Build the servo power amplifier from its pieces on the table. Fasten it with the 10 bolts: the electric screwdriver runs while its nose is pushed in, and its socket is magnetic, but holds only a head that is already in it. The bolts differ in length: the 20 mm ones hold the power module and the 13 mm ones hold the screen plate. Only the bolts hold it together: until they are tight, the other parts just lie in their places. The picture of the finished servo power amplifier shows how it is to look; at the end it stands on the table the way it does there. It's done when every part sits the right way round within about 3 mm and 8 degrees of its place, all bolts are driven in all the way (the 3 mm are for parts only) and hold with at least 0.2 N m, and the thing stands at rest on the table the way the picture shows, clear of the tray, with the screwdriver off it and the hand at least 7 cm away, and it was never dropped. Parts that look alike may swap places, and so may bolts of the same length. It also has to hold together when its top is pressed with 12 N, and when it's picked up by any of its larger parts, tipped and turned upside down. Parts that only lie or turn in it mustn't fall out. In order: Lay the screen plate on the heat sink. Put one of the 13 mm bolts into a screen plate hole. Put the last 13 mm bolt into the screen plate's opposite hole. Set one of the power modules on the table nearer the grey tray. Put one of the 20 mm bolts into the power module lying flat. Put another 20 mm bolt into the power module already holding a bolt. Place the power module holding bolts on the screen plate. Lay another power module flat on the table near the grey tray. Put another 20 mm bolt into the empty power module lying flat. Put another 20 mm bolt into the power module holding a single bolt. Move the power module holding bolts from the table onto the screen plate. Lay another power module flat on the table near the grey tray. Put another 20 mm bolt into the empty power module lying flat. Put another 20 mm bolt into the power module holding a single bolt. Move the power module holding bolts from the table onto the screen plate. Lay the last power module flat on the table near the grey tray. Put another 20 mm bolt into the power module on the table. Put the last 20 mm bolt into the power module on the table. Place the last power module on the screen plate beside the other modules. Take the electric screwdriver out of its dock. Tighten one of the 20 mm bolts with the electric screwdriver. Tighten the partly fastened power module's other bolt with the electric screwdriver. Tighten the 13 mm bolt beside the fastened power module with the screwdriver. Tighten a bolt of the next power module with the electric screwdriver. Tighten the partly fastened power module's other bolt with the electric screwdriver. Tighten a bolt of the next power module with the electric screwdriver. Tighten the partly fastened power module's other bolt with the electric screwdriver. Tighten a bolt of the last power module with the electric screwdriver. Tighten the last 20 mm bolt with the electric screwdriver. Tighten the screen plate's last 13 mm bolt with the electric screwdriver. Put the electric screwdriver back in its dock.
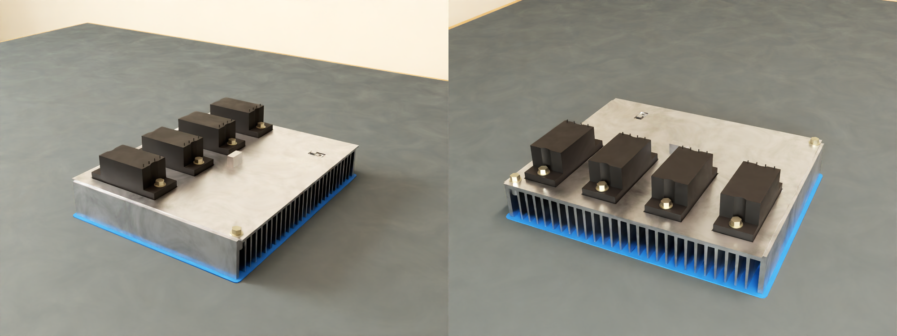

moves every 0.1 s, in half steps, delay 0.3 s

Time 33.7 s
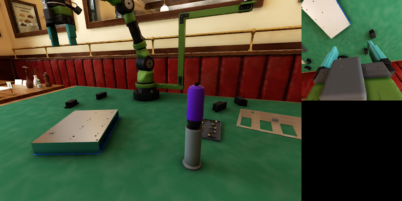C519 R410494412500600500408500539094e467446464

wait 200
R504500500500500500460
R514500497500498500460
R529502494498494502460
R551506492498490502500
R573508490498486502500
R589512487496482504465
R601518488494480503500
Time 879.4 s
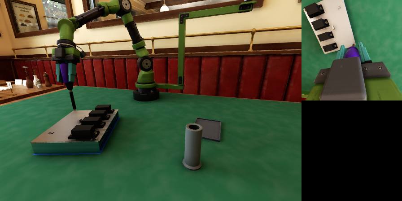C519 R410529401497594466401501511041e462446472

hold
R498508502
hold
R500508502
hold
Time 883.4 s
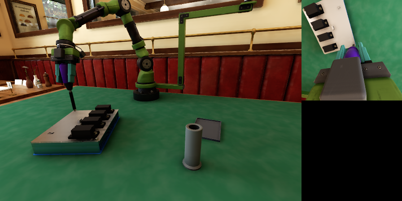C519 R410529400497594467401500511041e461447471

R498506506
hold
hold
R500504502
hold
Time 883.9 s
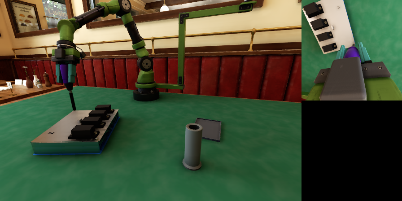C519 R410530401497594466401500511041e462446472

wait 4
R500506502
R500508502
R500510502
R500510502
R500510502
R500510502
R500510502
R500510502
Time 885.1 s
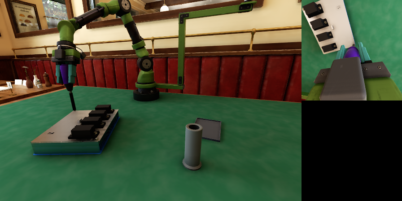C519 R409530401497594466401500511041e461446472

hold
R500510502
R500510504
hold
hold
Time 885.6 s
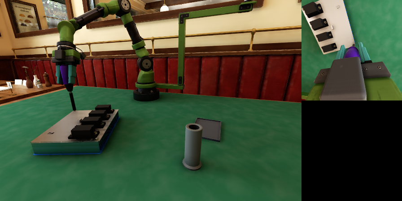C519 R409531401497594466401501511041e461447472

R500510502
hold
R500510502
hold
hold
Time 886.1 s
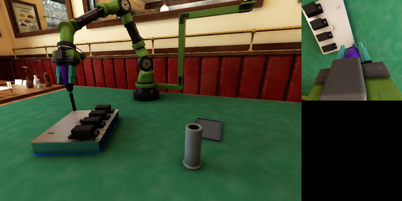C519 R409531401497594466401501511041e461447472

R500510502
hold
R500512502
hold
hold
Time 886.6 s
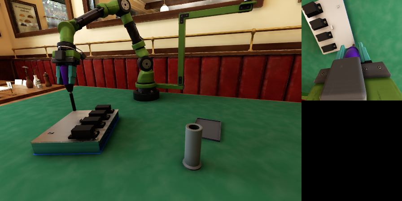C519 R409531401497594466401501511041e461447472

hold
hold
hold
hold
hold
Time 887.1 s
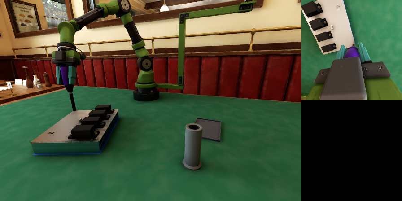C519 R409532401497594466401501511041e461447472

hold
hold
hold
hold
hold
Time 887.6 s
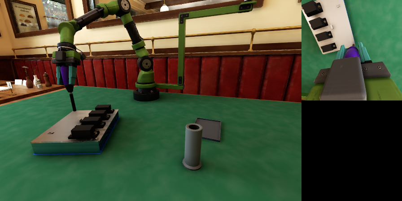C519 R409532401497594466401500510041e461447472

hold
hold
hold
hold
hold
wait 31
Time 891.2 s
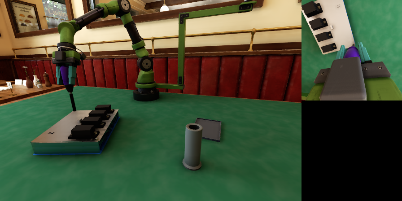C519 R409532401497594466401501511041e461447472

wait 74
R500506502
R500504502
R500498502
R500490502
R500480502
R498466500
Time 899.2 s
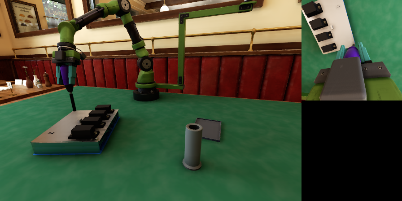C519 R409531401497594466401500511041e461447472

R500458498
R506456495
R521454486500498500500
R540456473500494500500
R559462461502492498500
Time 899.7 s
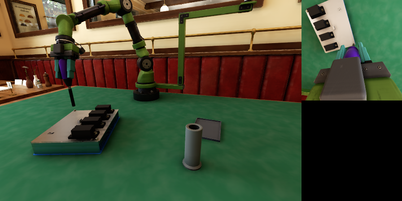C519 R410524401497594467401501511041e463446472

R572466448502492500500
R579470442502492500500
R581472440502490500500
R583474439500490500500
R585480437500490498500
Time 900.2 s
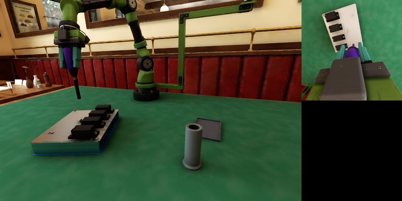C519 R422514393498595468400501506041e469444472

R588484435500490500500
R588486435500490500500
R586488435500490500500
R583492437500492500500
R585494437500492500500
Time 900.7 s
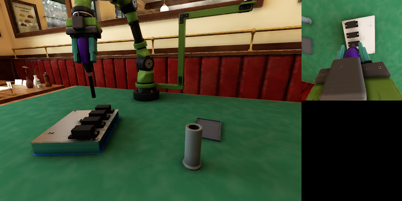C519 R448508374501595469400500496041e471445466

R590494435498492500500
R591494437498492500500
R591492441498492500500
R591494445500492500500e513530441
R591496445500492500500
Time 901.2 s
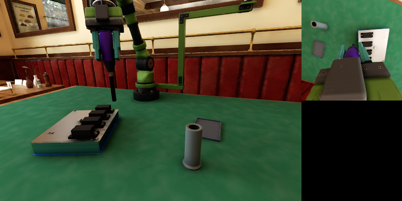C519 R471507356504595469401500488041e470449453

R593500445498494500500
R593504447498494500500
R592508451498494500500
R594510453498494500500
R588510457498494500500
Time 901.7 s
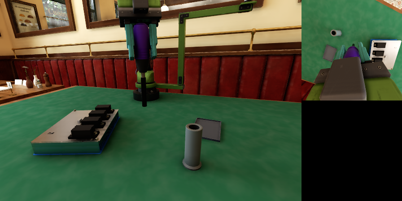C519 R497506341505595469402500482041e476458436

R579510460498494498500
R563508469498496498500
R542506481498498500500
R521502492498498500500
R506500497
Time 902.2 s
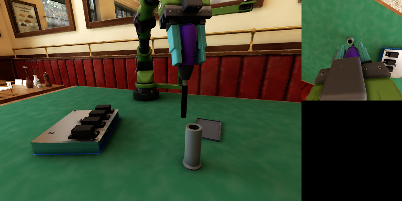C519 R521510329508595469403500477041e492473421

hold
hold
hold
hold
hold
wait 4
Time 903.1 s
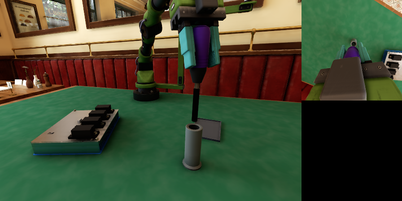C519 R525510327508594468403500476041e498479417

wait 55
R500504500
R500512500
R500522500
R498530500
R500540500
R498548500
R500552502
R498552502
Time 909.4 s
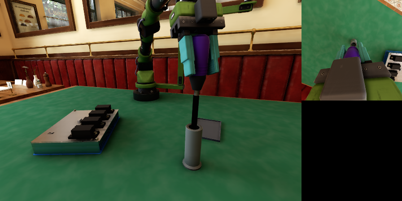C519 R524515327508594468403500476041e496477418

R500552502
R500548500
R500540500e489510493
R500530500
R498520500
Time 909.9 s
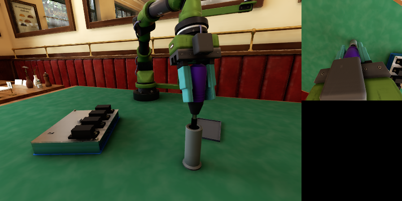C519 R524530327508594468403500476041e491476418

R500516500
R500514502
R500510502
R500506500
hold
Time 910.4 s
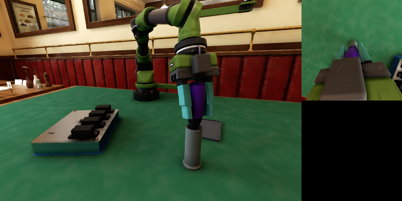C519 R524538327508594468403500476041e489478417

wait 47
R498504498500500500529
hold
hold
hold
hold
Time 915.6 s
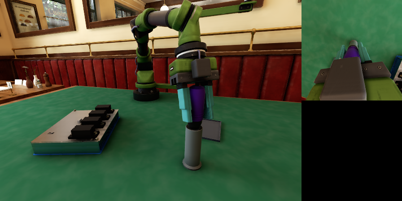C519 R524540327508595468403500476041e489478417

hold
R502502502
R500498502
R500492504
R500480506
R499472510
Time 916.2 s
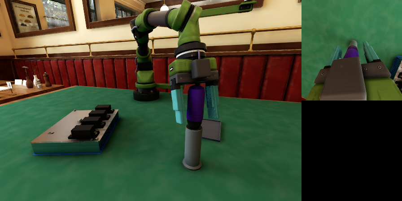C519 R524540327508594468403500476070e489478417

R497466510
R497462512
R497462514
R495462514
R495462514
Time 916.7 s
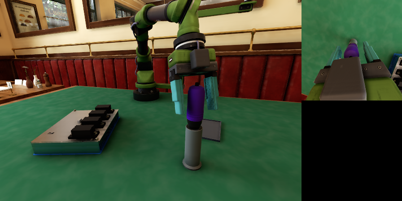C519 R524534329508594468403500476070e489475419

R497464512
R497468510
R498476506
R500484504
R502490502
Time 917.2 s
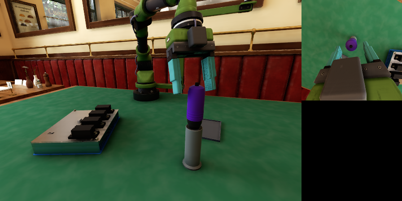C519 R523524333508594468403500476070e488469423

R500496502
hold
hold
hold
hold
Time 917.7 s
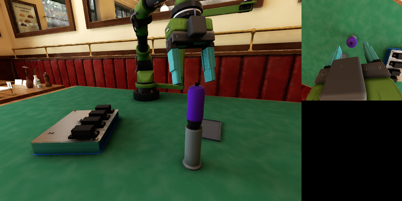C519 R523520334508594468403500476070e488468424

hold
hold
hold
hold
hold
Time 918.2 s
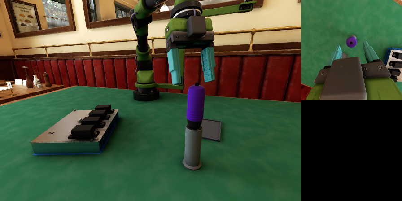C519 R523520334508594468403500476070e488468424

hold
hold
hold
hold
hold
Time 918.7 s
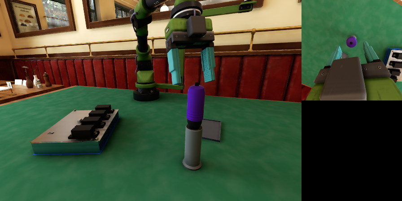C519 R523520334508594468403500476070e488468424

done
